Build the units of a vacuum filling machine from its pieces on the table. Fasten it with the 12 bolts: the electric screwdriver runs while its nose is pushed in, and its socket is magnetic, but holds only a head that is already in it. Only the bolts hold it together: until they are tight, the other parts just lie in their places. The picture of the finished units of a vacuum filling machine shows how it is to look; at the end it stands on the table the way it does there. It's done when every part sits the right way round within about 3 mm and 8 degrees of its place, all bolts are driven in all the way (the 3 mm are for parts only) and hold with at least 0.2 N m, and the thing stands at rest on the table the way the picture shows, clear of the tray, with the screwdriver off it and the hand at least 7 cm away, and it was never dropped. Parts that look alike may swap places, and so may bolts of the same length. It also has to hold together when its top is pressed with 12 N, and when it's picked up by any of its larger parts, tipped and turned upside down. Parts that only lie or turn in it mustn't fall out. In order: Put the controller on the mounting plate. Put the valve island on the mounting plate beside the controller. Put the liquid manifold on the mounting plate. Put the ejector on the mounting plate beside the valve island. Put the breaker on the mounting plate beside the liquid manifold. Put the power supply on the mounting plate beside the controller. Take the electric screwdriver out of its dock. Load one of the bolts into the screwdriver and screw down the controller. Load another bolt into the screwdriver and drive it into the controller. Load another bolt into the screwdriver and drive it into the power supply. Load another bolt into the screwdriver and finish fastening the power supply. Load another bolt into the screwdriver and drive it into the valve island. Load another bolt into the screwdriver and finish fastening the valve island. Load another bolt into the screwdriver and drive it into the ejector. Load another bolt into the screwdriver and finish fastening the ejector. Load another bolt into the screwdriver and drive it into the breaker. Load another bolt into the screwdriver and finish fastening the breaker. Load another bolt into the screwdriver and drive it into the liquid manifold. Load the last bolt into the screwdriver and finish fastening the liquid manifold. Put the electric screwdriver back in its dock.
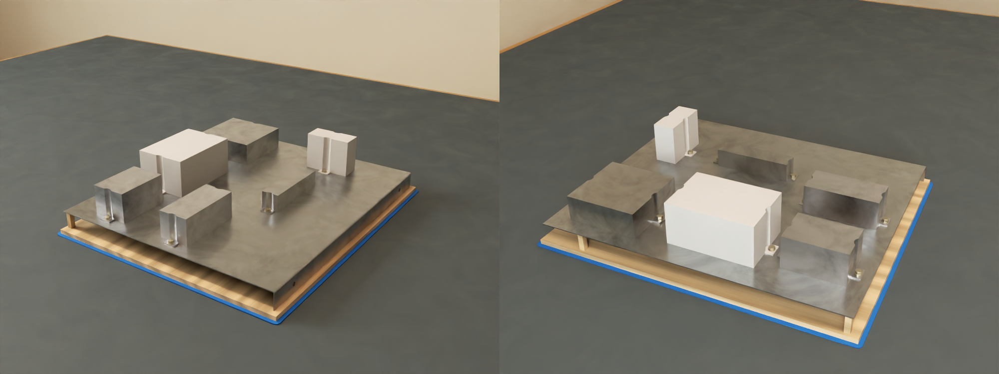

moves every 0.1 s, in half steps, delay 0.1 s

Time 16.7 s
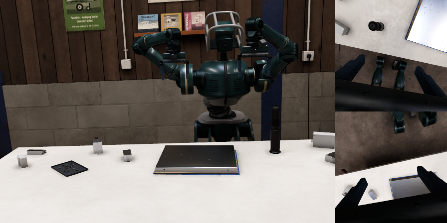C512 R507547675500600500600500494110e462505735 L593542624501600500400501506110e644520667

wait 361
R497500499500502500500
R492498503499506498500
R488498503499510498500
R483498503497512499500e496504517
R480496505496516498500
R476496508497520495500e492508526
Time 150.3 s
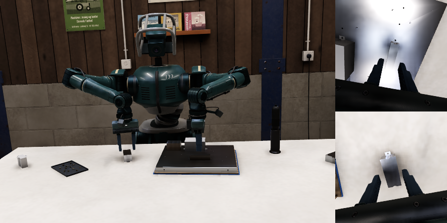C512 R450614608500600500402500481048e389537645 L527607579501600502487502401033e578543632

R498532501
R500526500
R500518500
R502508499
hold
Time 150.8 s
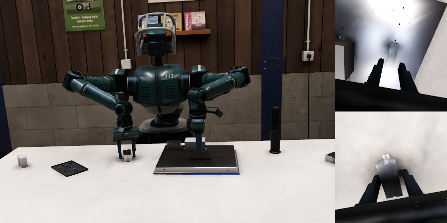C512 R449622609500600500402500481048e389540644 L527607579501600502487502401033e578543632

hold
R500500500500502500473
hold
hold
hold
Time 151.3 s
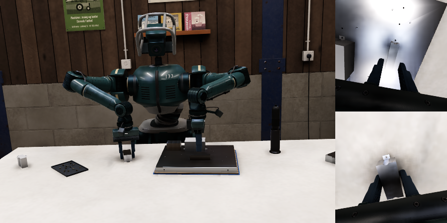C512 R450622609500600500402500481035e390540643 L527607579501600502487502401033e578543632

hold
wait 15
R500490500 L504492507
R500478500 L512482516
R508462497500494500500 L523464530
R518450496500486500500 L533448543
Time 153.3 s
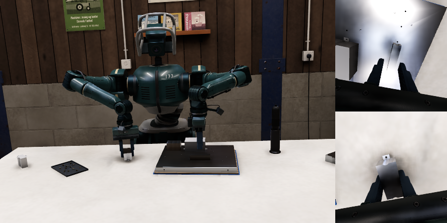C512 R450619609500600500402500481033e389539644 L529604581501600502487502401033e580542633

R540450489500470500500 L540436550
R564458482500454500500 L543430551500500500500
R581468476500442500500 L543428551
R589474469500436500500 L539430551500500500500
R593472468500434500500 L538432554
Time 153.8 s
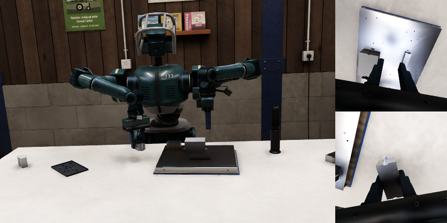C512 R464609604500600501416501446033e399536640 L539587594500600501487501401033e593536644

R594468473500434500500 L539434556
R593468475497434499500 L539436556
R593472471497434499500 L539434556
R586480472500438500500 L539440551
R580486477500442500500 L535446544e522490540
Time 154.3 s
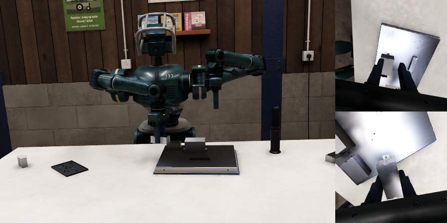C512 R486602597500600500456500410033e422538633 L548571607500600501487501401033e603533656

R556506484497458499500e561512500 L525464529500500500500
R531528490497476499500 L514478515
R512542493 L504492507
R502542496 L501498502
R499530498 L500500500
